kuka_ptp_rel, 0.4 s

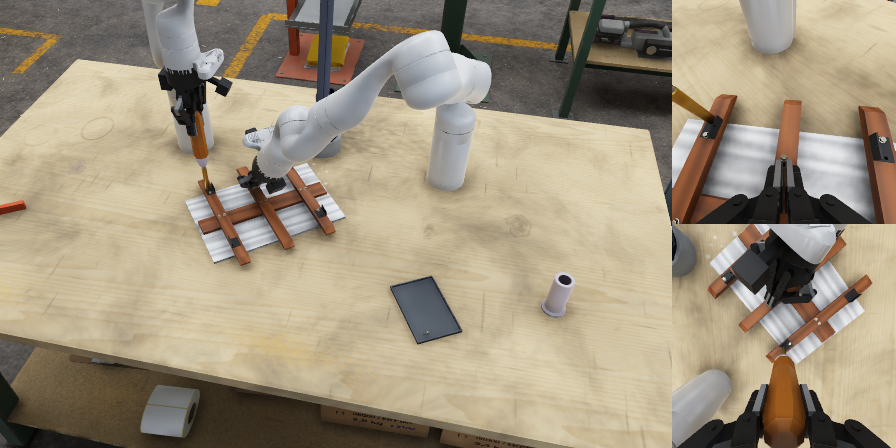R joints 32 -6 3 130 0 56 60, 249 -223 222, 1 0 -100, 100 -1 1, 30. L joints 11 59 -54 113 24 19 68, 230 -106 54, -37 -47 -80, -73 68 -6, 2. Camera 1254 307 1014, -69 -15 -71, -21 98 0

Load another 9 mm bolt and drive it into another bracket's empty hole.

R: PTP_REL {A1 2.02, A2 -2.07, A3 5.16, A4 -5.13, A5 -0.64, A6 6.59, A7 2.96}
R: GRIP(0.0)
L: GRIP(0.0)
